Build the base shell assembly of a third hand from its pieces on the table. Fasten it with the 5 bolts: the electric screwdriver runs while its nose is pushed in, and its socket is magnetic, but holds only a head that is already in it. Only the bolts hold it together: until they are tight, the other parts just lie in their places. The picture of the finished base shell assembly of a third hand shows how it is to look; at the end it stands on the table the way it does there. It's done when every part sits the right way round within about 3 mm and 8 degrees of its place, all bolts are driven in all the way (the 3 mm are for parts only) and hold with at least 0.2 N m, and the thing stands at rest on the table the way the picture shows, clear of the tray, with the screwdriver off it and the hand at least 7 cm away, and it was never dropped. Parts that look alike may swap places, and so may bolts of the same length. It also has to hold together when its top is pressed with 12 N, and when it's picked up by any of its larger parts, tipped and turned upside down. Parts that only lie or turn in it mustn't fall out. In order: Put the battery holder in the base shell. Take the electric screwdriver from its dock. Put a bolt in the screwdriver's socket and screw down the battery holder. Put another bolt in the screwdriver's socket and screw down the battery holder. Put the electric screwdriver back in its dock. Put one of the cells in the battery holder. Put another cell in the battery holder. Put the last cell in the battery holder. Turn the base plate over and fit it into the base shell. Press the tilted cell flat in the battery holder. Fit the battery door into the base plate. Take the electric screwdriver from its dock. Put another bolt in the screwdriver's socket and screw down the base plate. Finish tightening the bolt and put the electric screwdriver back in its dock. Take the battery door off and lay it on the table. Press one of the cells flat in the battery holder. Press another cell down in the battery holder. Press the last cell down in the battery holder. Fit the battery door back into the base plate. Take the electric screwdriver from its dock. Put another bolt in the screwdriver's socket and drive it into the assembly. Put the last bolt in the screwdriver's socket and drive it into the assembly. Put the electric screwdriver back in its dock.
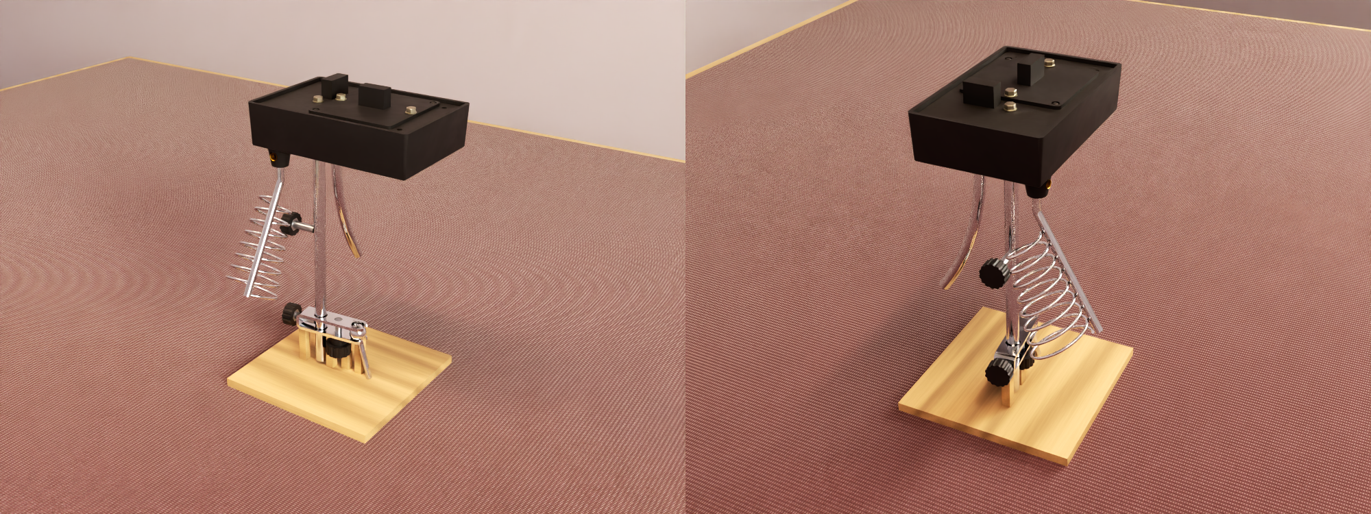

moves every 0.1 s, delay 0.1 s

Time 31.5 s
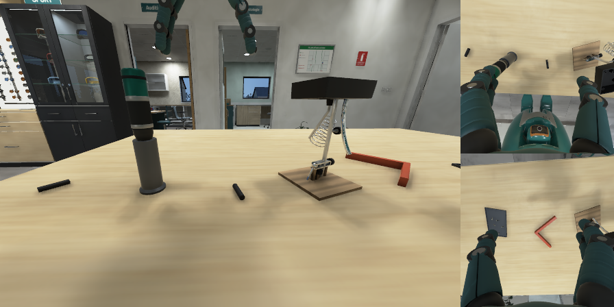C518 R610475308500600500400500497126t500425646i512574647m488574647e636450247 L491475328500600500600500503126t500575645i512426647m488426647e427449305 E498518

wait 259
L500499500
R500495500 L500495500
R500487499501500500500e500487498 L500487499501500500500e500486497
R500479499e500475495 L500478499e499475495
R500473499e498461490 L500472499501500500500e500468492
R500470499501500500500e495446485 L500471499e500465491
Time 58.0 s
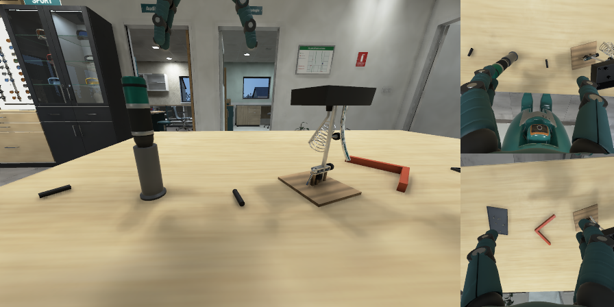C518 R610473307500600501400500497126t500425646i512574647m488574647e636448245 L491473327500600501600500504126t500575645i512426647m488426647e428447303 E498518

R500467499e490428477 L500466499501500500500e501460488
R499468500e482407473 L500465499e502459485
R502469500e476400472 L500469499e503461483
R504475500e479418481 L499475500e504466482
R501483501e488445494 L500483501e505475483
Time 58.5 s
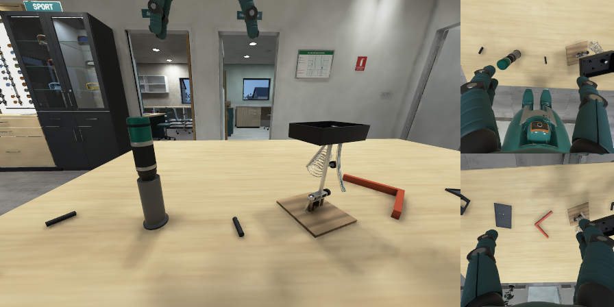C518 R609470304500600502400500496126t500425646i512574647m488574647e627427232 L491470325500600502600500503126t500575645i512426647m488426647e428441295 E498518

R500492503499500500500e496465500 L501493502499500500500e506486485
R501501504498500500500e500482505 L501502503498500500500e505496490
R500505503 L500505503
L499504501
hold
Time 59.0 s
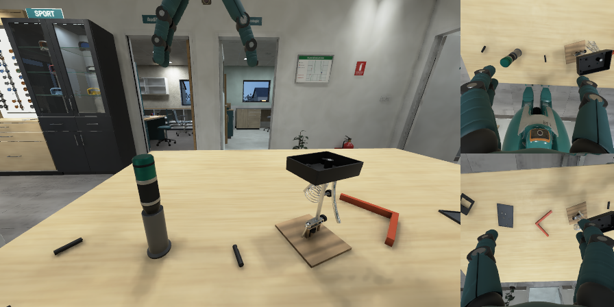C518 R609481304500600500400500497126t500425646i512574647m488574647e622425230 L491481324500600501600500503126t500575645i512426647m488426647e431448288 E498518

hold
hold
hold
hold
hold
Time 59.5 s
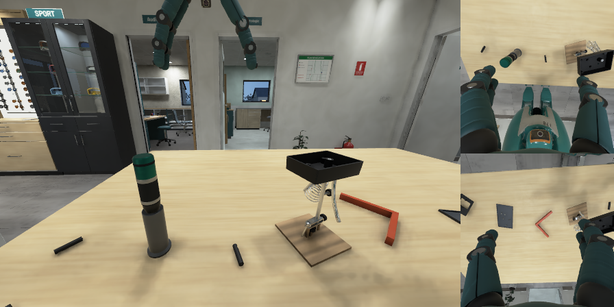C518 R610481304500600500400500497126t500425646i512574647m488574647e622425231 L491481324500600500600500503126t500575645i512426647m488426647e430448289 E498518

E501505
E503525
E506550
E508566
E507560
E505539
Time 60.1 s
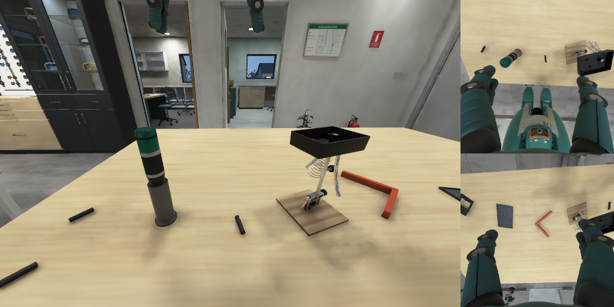C525 R611479303500600500400500498126t500425646i512574647m488574647e622422229 L492479324500600500600500502126t500575645i512426647m488426647e431446290 E499525

hold
hold
hold
hold
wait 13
B500498500
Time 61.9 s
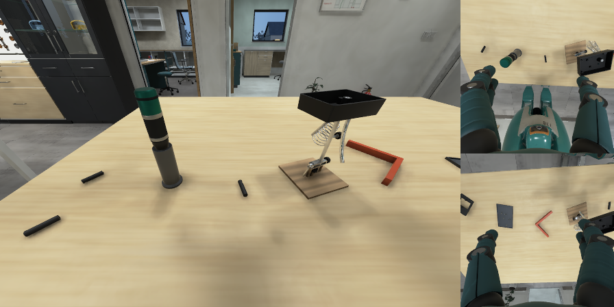C535 R612475301500600500400500500126t500425646i512574647m488574647e622419228 L494475326500600500600500500126t500575645i512426647m488426647e432442292 E500535

B499496500
B498493500
B498490500
B498487500
R501500500 B498485500
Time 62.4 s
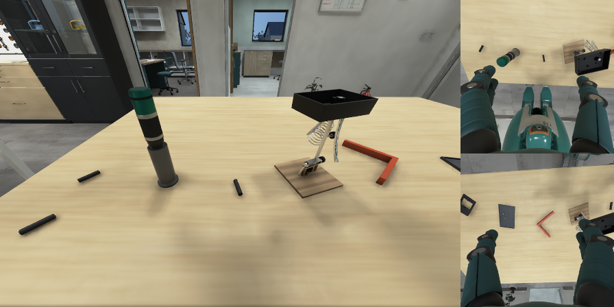C535 R612475301500600500400500500126t500425646i512574647m488574647e622419228 L494475326500600500600500500126t500575645i512426647m488426647e432442293 E500535

B497483500
B496480500
B496477499
B496475499
B495474500
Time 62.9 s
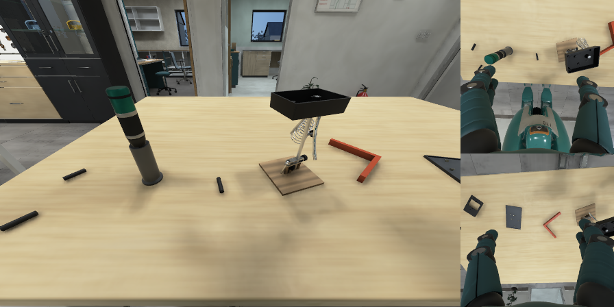C535 R612475301500600500400500500126t500425646i512574647m488574647e621419228 L494475326500600501600500500126t500575645i512426647m488426647e431442293 E500535

B494472500
B494470500
B494468500
B494467500
B494465499
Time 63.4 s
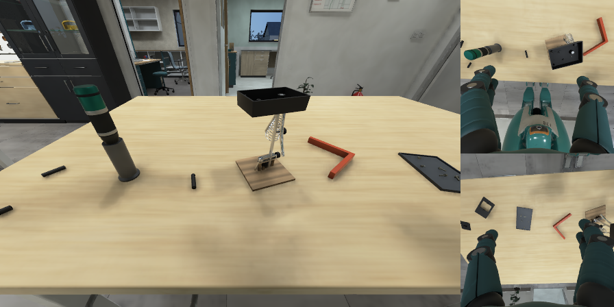C535 R612475301500600500400500500126t500425646i512574647m488574647e621419228 L494475326500600501600500500126t500575645i512426647m488426647e431442293 E500535

B494464499
B493463500
B493462500
B493461499
B493461499
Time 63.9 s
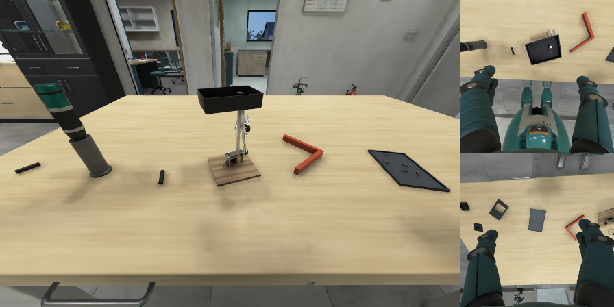C535 R612475301500600500400500500126t500425646i512574647m488574647e622419227 L494475326500600500600500500126t500575645i512426647m488426647e432442292 E500535

B493461500
B493461500
B493460500
B493460499
B493461499
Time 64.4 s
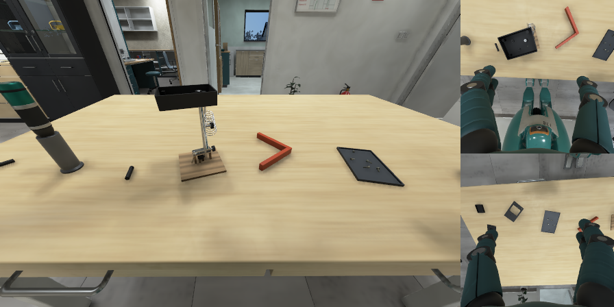C535 R612475301500600500400500500126t500425646i512574647m488574647e620419228 L494475326500600500600500500126t500575645i512426647m488426647e430442293 E500535

B493462500
B493463500
B493464500
B493465499
B494466499
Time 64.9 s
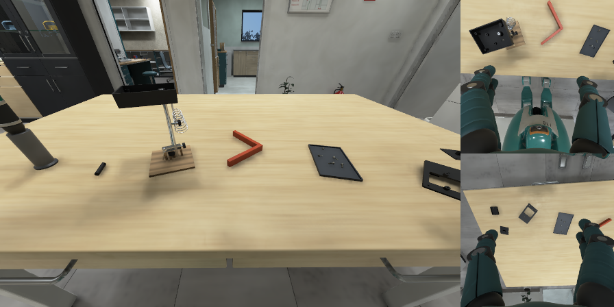C535 R612475301500600500400500500126t500425646i512574647m488574647e621419228 L494475326500600500600500500126t500575645i512426647m488426647e431442293 E500535

B494468500
B494470500
B495472500
B495473500
B496475500
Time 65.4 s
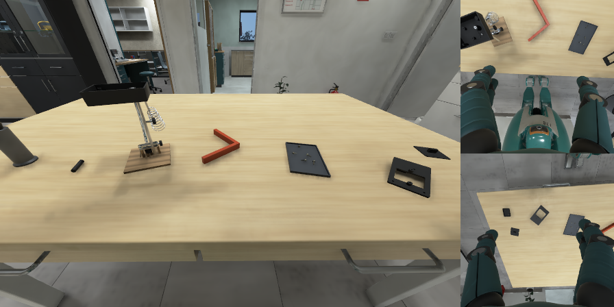C535 R612475301500600500400500500126t500425646i512574647m488574647e621419228 L494475326500600501600500500126t500575645i512426647m488426647e431442293 E500535

B496477499
B496480499
B497482500
B497485500
B497487500
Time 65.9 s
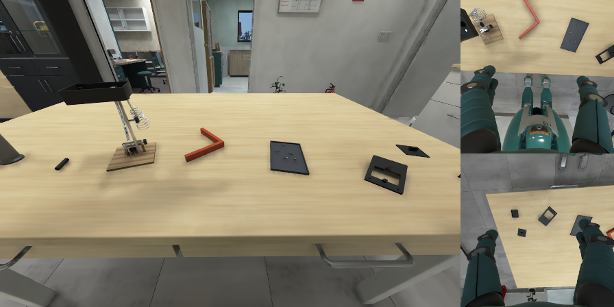C535 R612475301500600500400500500126t500425646i512574647m488574647e622419228 L494475326500600501600500500126t500575645i512426647m488426647e432442293 E500535

B498490500
B499492500
B499495500
hold
hold
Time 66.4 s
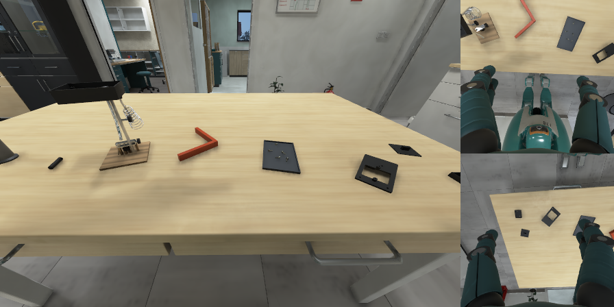C535 R612475301500600500400500500126t500425646i512574647m488574647e622419227 L494475326500600500600500500126t500575645i512426647m488426647e432442292 E500535

hold
hold
hold
hold
hold
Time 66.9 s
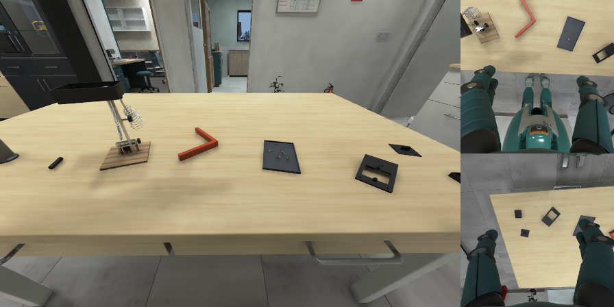C535 R612475301500600500400500500126t500425646i512574647m488574647e622419227 L494475326500600500600500500126t500575645i512426647m488426647e432442292 E500535

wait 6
R501500500500501500500
R502499499500503500500
R504499499501506500500
R507499498501509500500
R509499497501512501500
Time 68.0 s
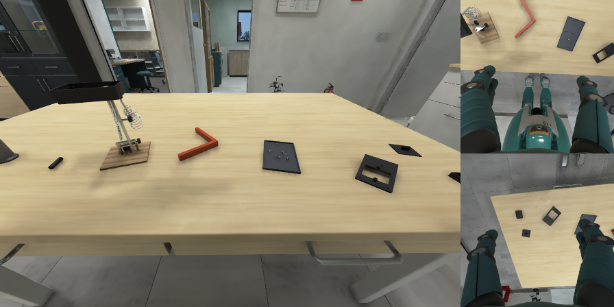C535 R613474301500600500400500505126t500425646i512574647m488574647e623419227 L494475326500600500600500500126t500575645i512426647m488426647e432442292 E500535

R510498497501515501500e503502493
R512498496501517501500
R513499496502520501500e505504492
R514500495502523502500
R514501495501525502500
